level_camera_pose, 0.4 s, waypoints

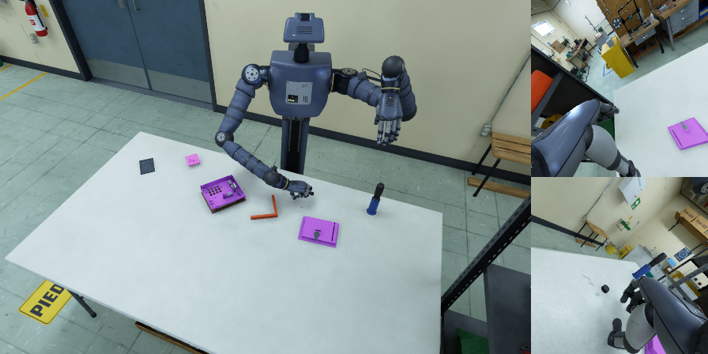R 190 1259 1096, 34 93 -9, 93 -33 14, 17, tips 17 24 107, 17 69 108, 6 44 74, -10 40 66, -21 39 60. L 403 725 938, 0 100 0, 10 0 100, 96, tips 15 12 123, 21 -106 124, 4 -106 125, -13 -107 122, -28 -104 102. Base. Camera 2042, 0 71 70, 100 0 0
R547815524534593491593467514017t500500500i500500500m500500500r500500500l500500500 L601681484500600500510500600096t500500500i500500500m500500500r500500500l500500500 B500500500

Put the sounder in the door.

R550808525531595495592471525017l501500500
